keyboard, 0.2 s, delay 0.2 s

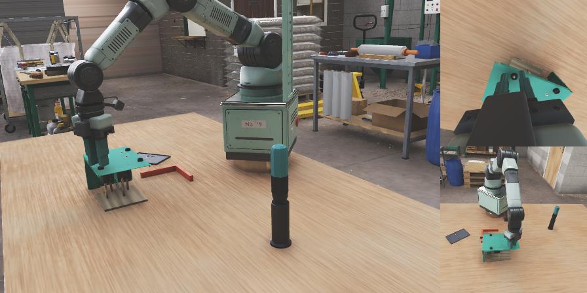R -337 334 1035, 1 100 0, -89 1 46, 26. Camera 479, -2 29 96, 100 5 0

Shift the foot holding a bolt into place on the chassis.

-
